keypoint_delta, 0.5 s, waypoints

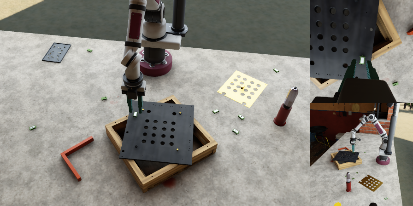R -72 866 769, 1 100 1, -99 1 12, 25. Camera 966, 0 73 68, 100 0 0

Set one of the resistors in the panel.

R513468500499500499500500502
